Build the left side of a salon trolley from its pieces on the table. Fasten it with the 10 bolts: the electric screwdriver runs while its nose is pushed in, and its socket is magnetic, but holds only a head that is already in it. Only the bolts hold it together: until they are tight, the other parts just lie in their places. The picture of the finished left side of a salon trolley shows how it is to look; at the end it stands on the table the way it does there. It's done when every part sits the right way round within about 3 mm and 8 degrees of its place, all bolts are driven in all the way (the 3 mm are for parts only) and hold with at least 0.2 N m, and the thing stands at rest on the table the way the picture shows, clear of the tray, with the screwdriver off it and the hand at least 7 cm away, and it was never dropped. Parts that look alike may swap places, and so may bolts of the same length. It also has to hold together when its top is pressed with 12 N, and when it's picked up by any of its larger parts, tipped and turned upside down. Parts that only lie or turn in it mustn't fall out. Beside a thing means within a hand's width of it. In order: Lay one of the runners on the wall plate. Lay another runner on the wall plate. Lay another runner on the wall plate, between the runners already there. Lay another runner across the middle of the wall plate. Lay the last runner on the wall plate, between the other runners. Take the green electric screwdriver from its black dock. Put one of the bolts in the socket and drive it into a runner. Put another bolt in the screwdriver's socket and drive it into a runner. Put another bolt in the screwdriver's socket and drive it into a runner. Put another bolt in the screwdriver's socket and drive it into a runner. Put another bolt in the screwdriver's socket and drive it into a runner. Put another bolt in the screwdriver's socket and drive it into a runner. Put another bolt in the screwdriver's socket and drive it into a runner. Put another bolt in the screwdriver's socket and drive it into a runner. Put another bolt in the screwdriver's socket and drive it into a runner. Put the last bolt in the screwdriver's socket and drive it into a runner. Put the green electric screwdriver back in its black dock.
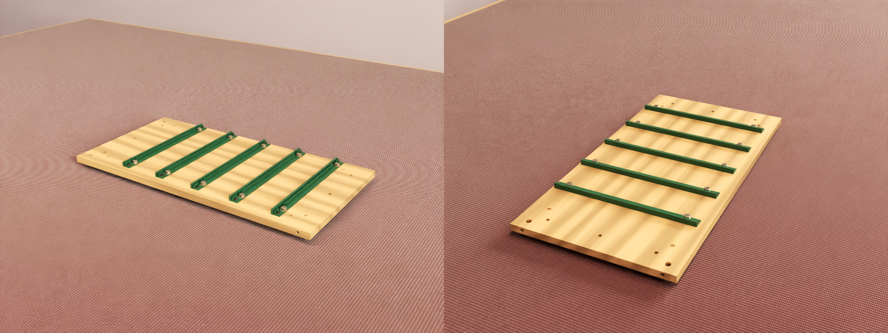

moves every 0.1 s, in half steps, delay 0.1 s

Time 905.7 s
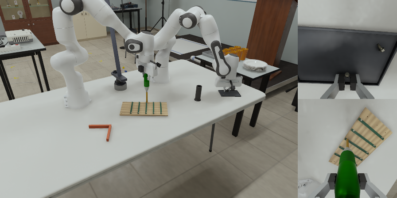C530 R498648576498600498555499417036e397535579 L652697625500600500400500495008e576562637

L499500493
L499500493
L500500497500500500504
hold
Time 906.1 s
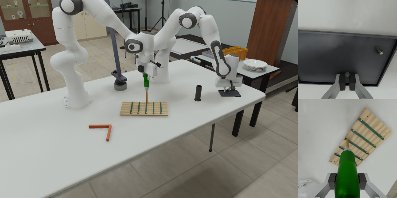C530 R498648576498600498555499417036e397535579 L652697624500600500400500495006e575562637

hold
L498500504
L499500508
L499500508
hold
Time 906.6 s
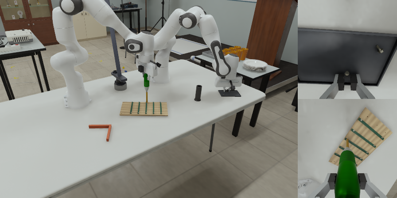C530 R498648576498600498555499417036e397535579 L652697625500600500400500495010e575562637

hold
hold
Le491504484
hold
hold
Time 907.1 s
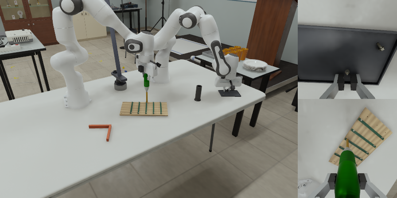C530 R498648576498600498555499417036e397535579 L652697626500600500400500495010e575562636

R500502500
hold
hold
hold
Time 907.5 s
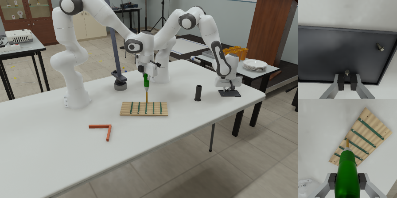C530 R498648576498600498555499417036e397535579 L652697626500600500400500495010e574562635

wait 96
R500500500
R500496500
R499496498
hold
R500500497
R500502500
